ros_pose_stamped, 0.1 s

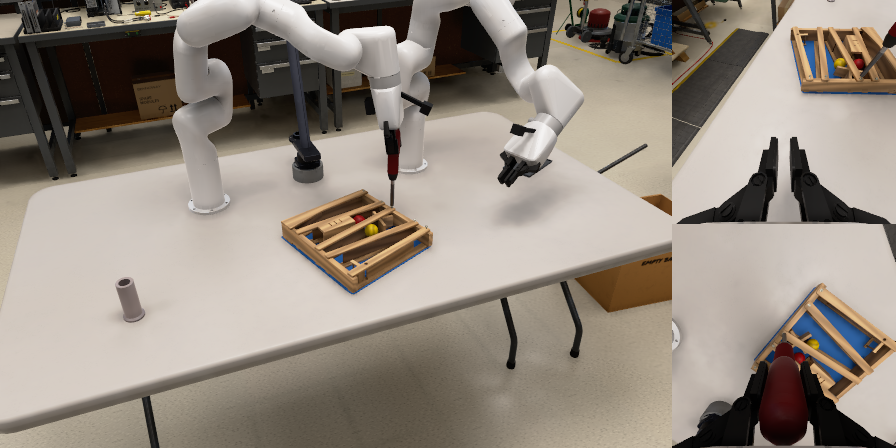R 369 132 249, 9 11 -99, 83 -55 1, 34. L 501 399 160, 23 -76 -61, -95 -30 1, 12. Camera 1566 -414 833, -81 26 -53, 33 94 -4
right_pose: {position: {x: 0.3694, y: 0.1320, z: 0.2489}, orientation: {x: -0.879, y: -0.471, z: -0.064, w: 0.030}}
right_gripper: {position: 0.0341}
left_pose: {position: {x: 0.5007, y: 0.3994, z: 0.1602}, orientation: {x: 0.723, y: -0.529, z: 0.356, w: 0.266}}
left_gripper: {position: 0.0123}

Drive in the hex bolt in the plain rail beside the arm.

right_pose: {position: {x: 0.3694, y: 0.1320, z: 0.2499}, orientation: {x: -0.879, y: -0.471, z: -0.064, w: 0.030}}
right_gripper: {position: 0.0000}
left_pose: {position: {x: 0.5042, y: 0.4455, z: 0.1703}, orientation: {x: 0.723, y: -0.529, z: 0.356, w: 0.267}}
